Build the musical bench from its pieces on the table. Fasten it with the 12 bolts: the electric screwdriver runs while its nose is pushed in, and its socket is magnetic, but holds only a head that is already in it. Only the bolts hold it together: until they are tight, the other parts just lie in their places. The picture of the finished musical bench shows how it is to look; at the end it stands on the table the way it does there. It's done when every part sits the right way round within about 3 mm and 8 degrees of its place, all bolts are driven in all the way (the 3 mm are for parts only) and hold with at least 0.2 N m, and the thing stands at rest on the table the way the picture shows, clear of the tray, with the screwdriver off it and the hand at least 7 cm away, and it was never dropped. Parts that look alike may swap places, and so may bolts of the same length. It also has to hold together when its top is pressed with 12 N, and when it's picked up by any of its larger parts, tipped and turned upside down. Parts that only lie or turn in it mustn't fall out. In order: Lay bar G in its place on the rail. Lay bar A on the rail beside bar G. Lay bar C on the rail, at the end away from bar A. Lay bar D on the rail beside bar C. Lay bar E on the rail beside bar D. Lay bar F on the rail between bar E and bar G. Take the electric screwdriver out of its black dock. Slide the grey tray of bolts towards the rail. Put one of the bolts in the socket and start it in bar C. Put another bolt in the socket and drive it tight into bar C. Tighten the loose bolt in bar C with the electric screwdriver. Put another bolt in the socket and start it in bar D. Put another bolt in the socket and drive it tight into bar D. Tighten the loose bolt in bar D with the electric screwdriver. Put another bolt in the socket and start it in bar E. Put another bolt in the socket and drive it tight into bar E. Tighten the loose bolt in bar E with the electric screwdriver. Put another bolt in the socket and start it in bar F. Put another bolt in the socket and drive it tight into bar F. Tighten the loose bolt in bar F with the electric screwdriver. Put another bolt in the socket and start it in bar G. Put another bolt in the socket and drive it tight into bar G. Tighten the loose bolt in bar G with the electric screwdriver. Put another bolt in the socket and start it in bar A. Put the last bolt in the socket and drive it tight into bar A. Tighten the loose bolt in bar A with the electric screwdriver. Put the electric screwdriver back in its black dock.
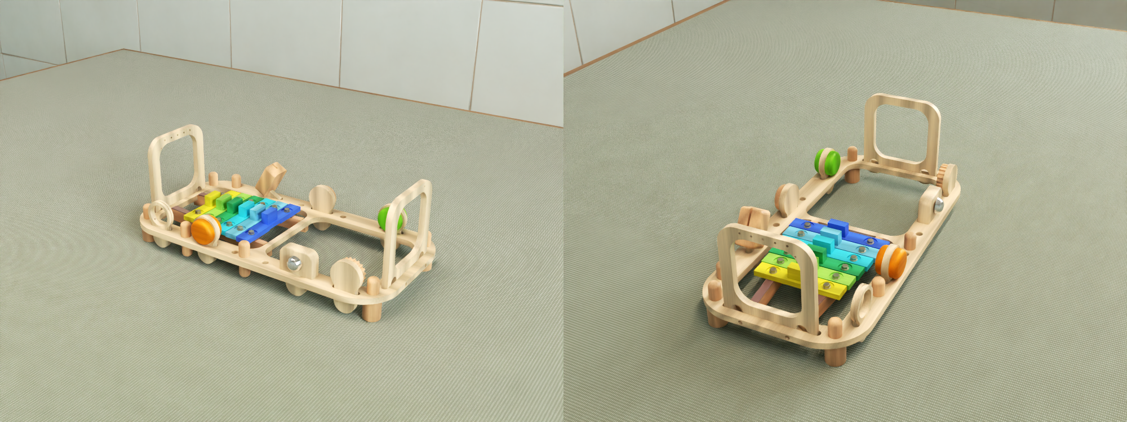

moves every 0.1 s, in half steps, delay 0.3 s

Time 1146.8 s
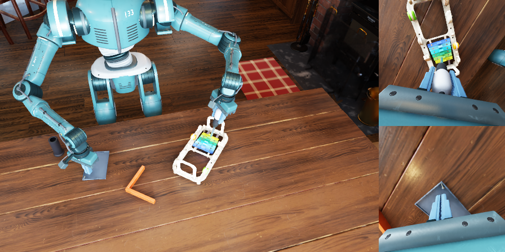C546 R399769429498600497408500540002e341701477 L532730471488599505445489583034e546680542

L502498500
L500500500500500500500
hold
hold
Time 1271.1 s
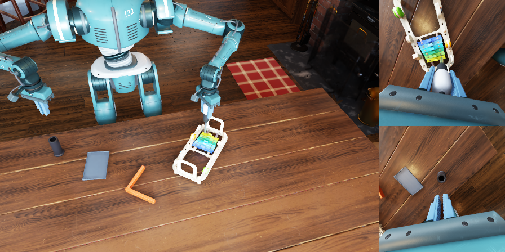C546 R361715461499600497406500533008e297670503 L521734482499600500445500583034e551670552

L504496499
L504498501
L501500504
L497500505
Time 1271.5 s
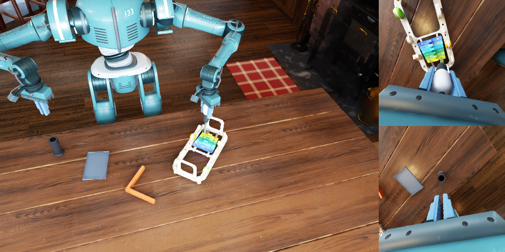C546 R361715461499600497406500533008e297670503 L522733482499600500445500583034e551670551

L496500503
L498502498
L500502498
hold
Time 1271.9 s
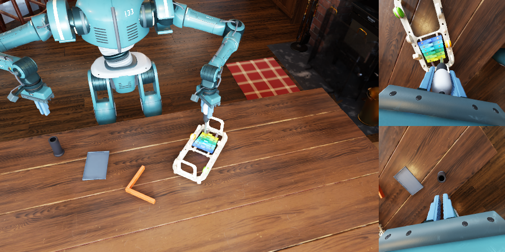C546 R360715461499600497406500533008e297670503 L521734482499600500445500583034e551670552

hold
hold
hold
hold
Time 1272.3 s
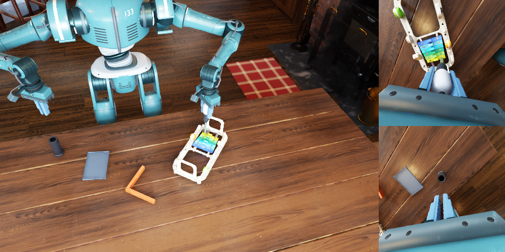C546 R360715461499600497406500533008e297670503 L521734482499600500445500583034e551670551

hold
hold
hold
hold
hold
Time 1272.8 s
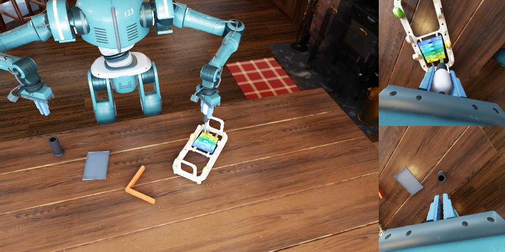C546 R360715461499600497406500533008e297670503 L521734482499600500445500583034e551670551

hold
hold
hold
hold
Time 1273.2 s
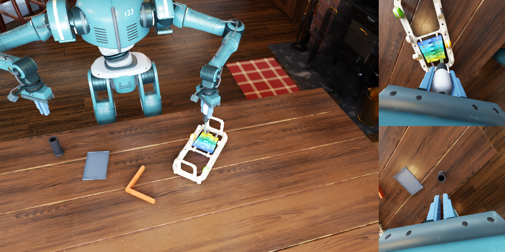C546 R360715461499600497406500533008e297670503 L521734482499600500445500583034e551670551

hold
hold
hold
hold
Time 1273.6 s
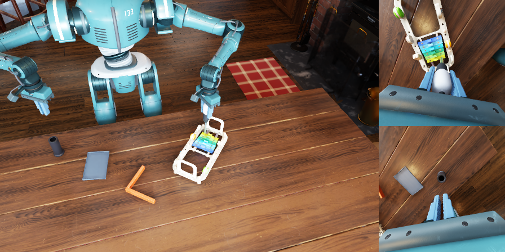C546 R360715461499600497406500533008e297670503 L521734482499600500445500583034e551670551

hold
hold
L502498498
hold
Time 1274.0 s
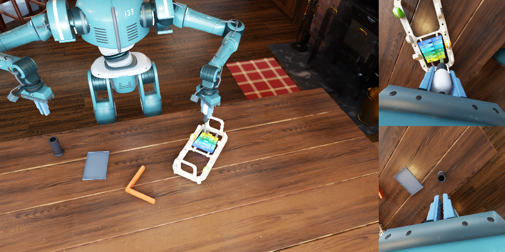C546 R360715461499600497406500533008e297670503 L521734482499600500445500583034e551670551

hold
L500498500
L500498502
L498498502
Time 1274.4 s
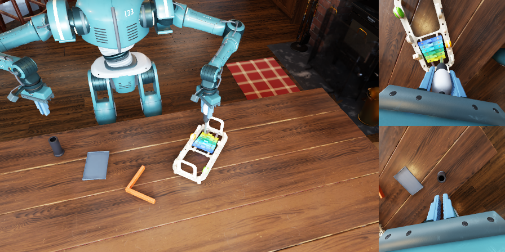C546 R361715461499600497406500533008e297670503 L522734482499600500445500583034e551670551

hold
L496498499
hold
L500498498
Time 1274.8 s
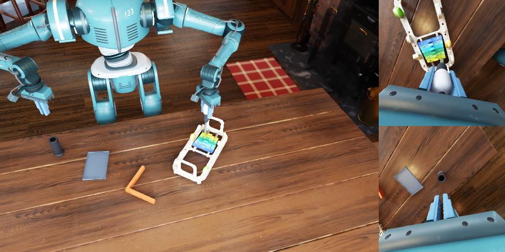C546 R361714461499600497406500533008e297670503 L521733482499600500445500583034e551670551

L504498497
hold
L502498502
hold
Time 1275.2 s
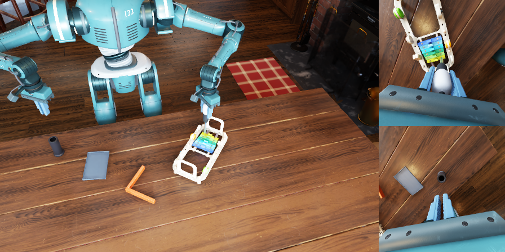C546 R360715461499600497406500533008e297670503 L521733482499600500445500583034e551670551

L499498504
L496498503
L496498501
L496498499
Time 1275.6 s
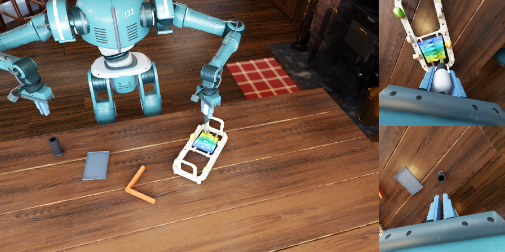C546 R361715461499600497406500533008e297670503 L522733482499600500445500583034e551670551

L499498496
L501498496
L504498497
L504498501
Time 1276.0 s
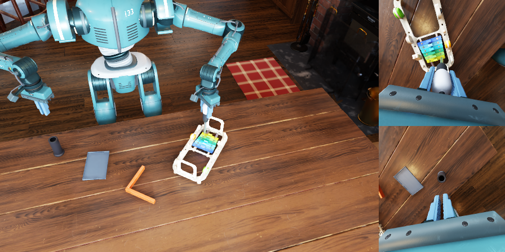C546 R361715461499600497406500533008e297670503 L521733482499600500445500583034e551670551

L503500504
hold
hold
hold
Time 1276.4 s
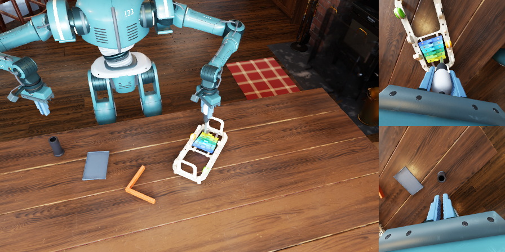C546 R361715461499600497406500533008e297670503 L522733482499600500445500583034e551670551

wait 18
L498492500
L498484500
L500478498
L500476498
L498480498
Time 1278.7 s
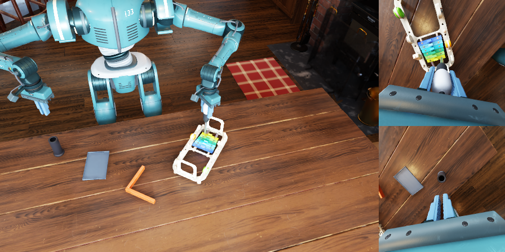C546 R361715461499600497406500533008e297670503 L521733482499600500445500583034e551670551

L498484498
L498490498
hold
hold
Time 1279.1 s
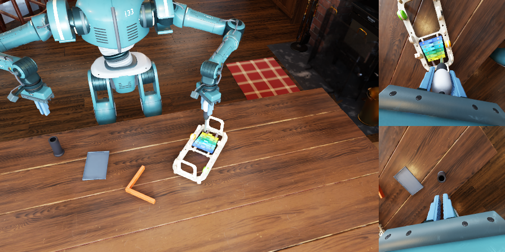C546 R361715461499600497406500533008e297670503 L521729482499600500445500583034e551669551

hold
hold
hold
hold
hold
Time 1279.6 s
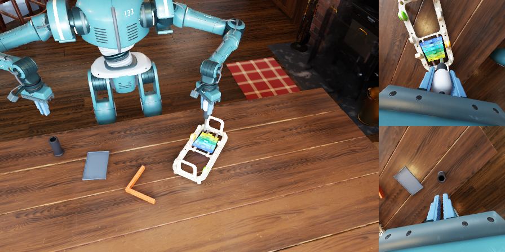C546 R361715461499600497406500533008e297670503 L521728481499600500445500583034e551669551

hold
hold
hold
hold
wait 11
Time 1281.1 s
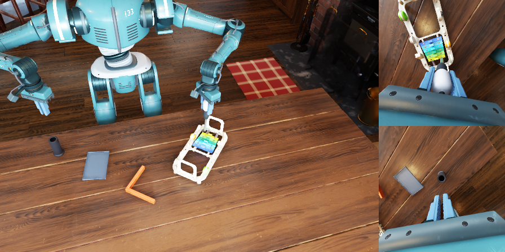C546 R361715461499600497406500533008e297670503 L521728481499600500445500583034e551669551

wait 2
L500500500
L500504500
L500508500
L500510500
L500510500
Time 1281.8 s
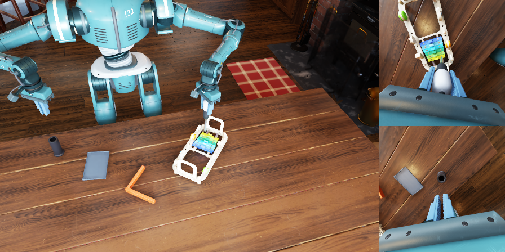C546 R361715461499600497406500533008e297670503 L521728481499600500445500583034e551669551

L498510502
L498508502
L500508500
L500508500
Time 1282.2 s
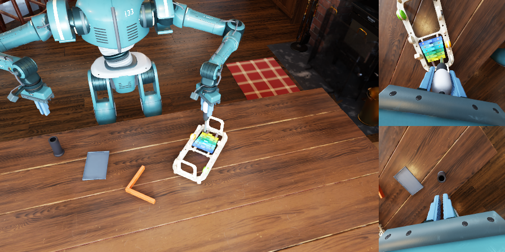C546 R361715461499600497406500533008e297670503 L521731481499600500445500583034e551670551

L500506500
L500504500
L500506500
L500508502
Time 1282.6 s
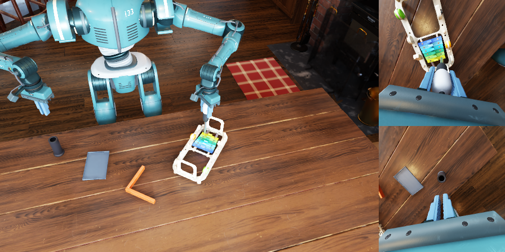C546 R361715461499600497406500533008e297670503 L521733482499600500445500583034e551670551

L500506502
L500504500
L500504500
L500504500
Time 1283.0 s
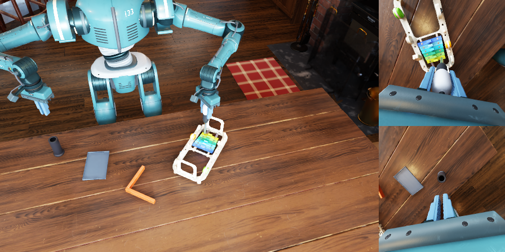C546 R361715461499600497406500533008e297670503 L521734482499600500445500583034e551671551

L500502502
L500498500
hold
hold
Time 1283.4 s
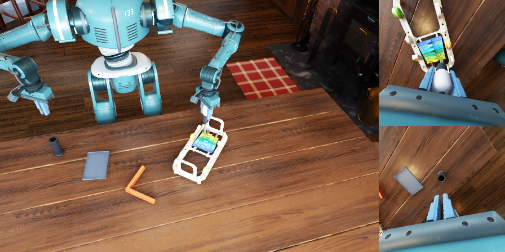C546 R360715461499600497406500533008e297670503 L521735482499600500445500583034e551671551

hold
hold
hold
hold
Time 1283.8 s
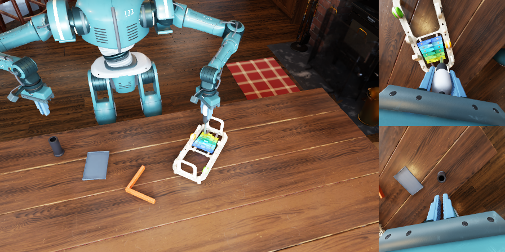C546 R361715461499600497406500533008e297670503 L521735482499600500445500583034e551671551

hold
hold
hold
hold
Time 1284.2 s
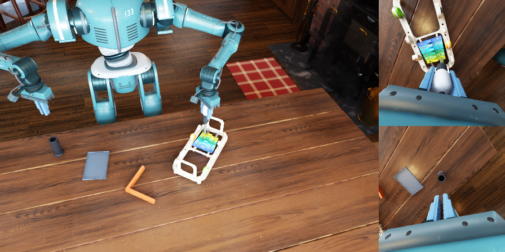C546 R361715461499600497406500533008e297670503 L521735482499600500445500583034e551671551

hold
hold
hold
hold
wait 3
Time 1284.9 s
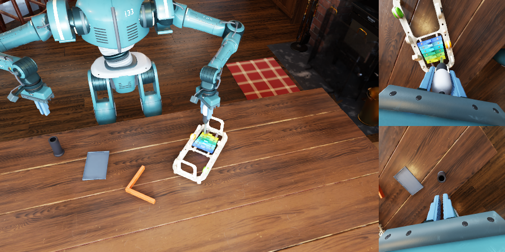C546 R361715461499600497406500533008e297670503 L521735482499600500445500583034e551671551

hold
hold
hold
L500498498
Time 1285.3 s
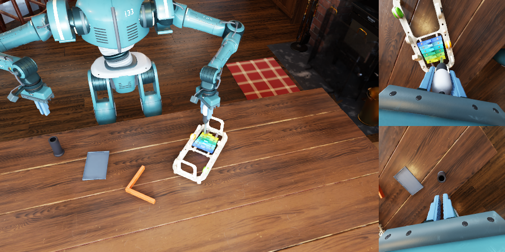C546 R361715461499600497406500533008e297670503 L521735482499600500445500583034e551671551

hold
L500500500
hold
L498498502
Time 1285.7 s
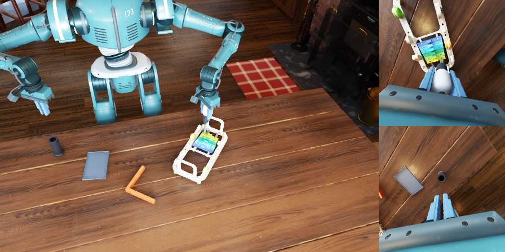C546 R361715461499600497406500533008e297670503 L521735482499600500445500583034e551671551

hold
L498498500
L498498498
L497500496
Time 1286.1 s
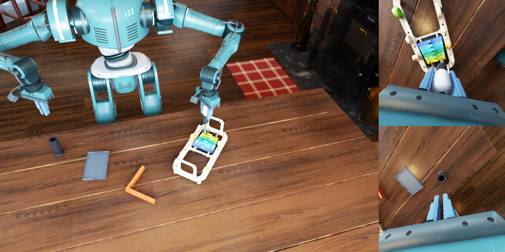C546 R361715461499600497406500533008e297670503 L521735482499600500445500583034e551671551

L500500498
L502500500
L502500502
L500500502
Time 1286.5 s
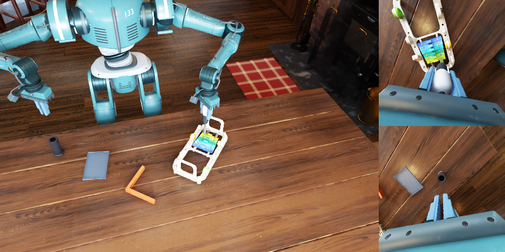C546 R361715461499600497406500533008e297670503 L521735481500600500445500583034e550671550

L499500504
L496498503
L496498501
L496498499
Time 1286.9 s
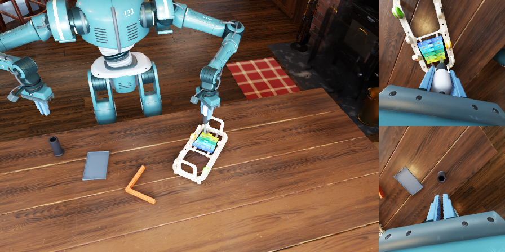C546 R361715461499600497406500533008e297670503 L521735482499600500445500583034e551671551

L497498496
L499498496
L502498498
L502500502
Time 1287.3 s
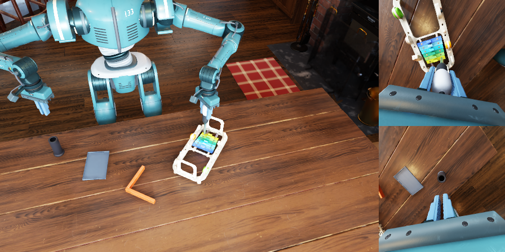C546 R361715461499600497406500533008e297670503 L521735482500600500445500583034e551671551

hold
hold
hold
hold
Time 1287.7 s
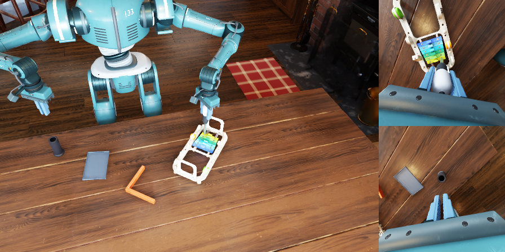C546 R361715461499600497406500533008e297670503 L521735481500600500445500583034e550671551

hold
hold
hold
hold
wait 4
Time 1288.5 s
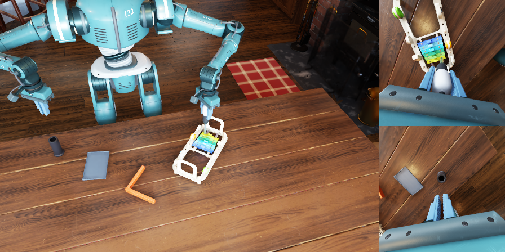C546 R360715461499600497406500533008e297670503 L521735482500600500445500583034e551671551

hold
hold
hold
hold
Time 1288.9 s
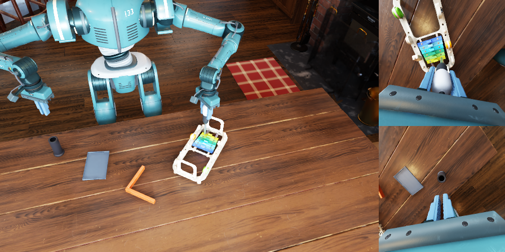C546 R360715461499600497406500533008e297670503 L521735482500600500445500583034e551671551

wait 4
L498502500
L498506500
L498510500
hold
L500510500
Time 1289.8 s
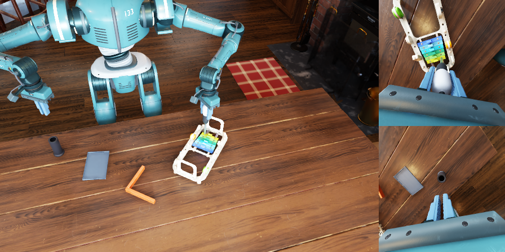C546 R360714461499600497406500533008e297670503 L521735482500600500445500583034e551671551

hold
hold
L498510500
hold
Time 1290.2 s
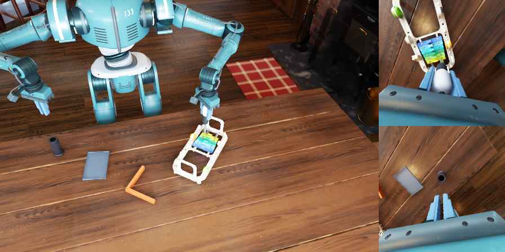C546 R360715461499600497406500533008e297670503 L521736482500600500445500583034e550671551

hold
L500510500
hold
hold
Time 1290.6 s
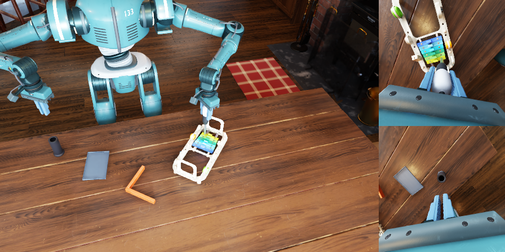C546 R360715461499600497406500533008e297670503 L521736482500600500445500583034e550672550

hold
L498510500
hold
hold
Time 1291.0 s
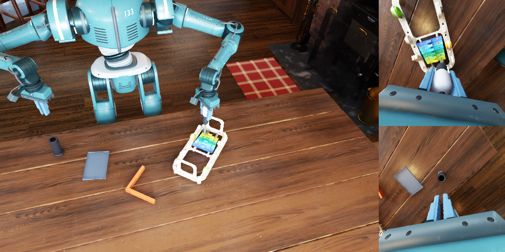C546 R360715461499600497406500533008e297670503 L521736482500600500445500583034e550672550

L500510500
hold
hold
L498510500
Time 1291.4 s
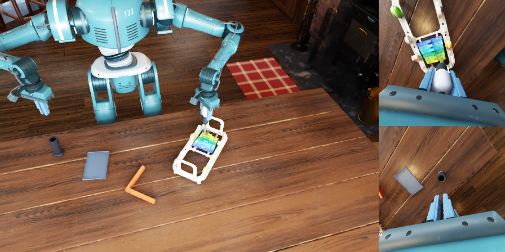C546 R360715461499600497406500533008e297670503 L521737482500600500445500583034e550672550

hold
hold
L500510500
hold
